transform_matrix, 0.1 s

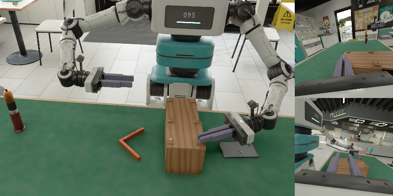R 386 -220 267, 0 100 0, 100 0 0, 34. L 568 64 161, 34 -93 -15, -94 -34 1, 6. Base. Camera 1275 -68 813, -82 -8 -57, -10 99 1
right matrix: 0.003 1.000 -0.003 0.386 -0.003 0.003 1.000 -0.220 1.000 -0.003 0.003 0.267; gripper: 0.034
left matrix: 0.055 -0.939 0.339 0.568 -0.135 -0.343 -0.930 0.064 0.989 0.005 -0.146 0.161; gripper: 0.006
base: 0.000 0.000 0.000

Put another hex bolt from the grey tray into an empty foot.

right matrix: 0.005 1.000 -0.004 0.386 -0.002 0.004 1.000 -0.220 1.000 -0.005 0.002 0.267
left matrix: 0.056 -0.939 0.338 0.568 -0.138 -0.343 -0.929 0.066 0.989 0.005 -0.149 0.166; gripper: 0.021
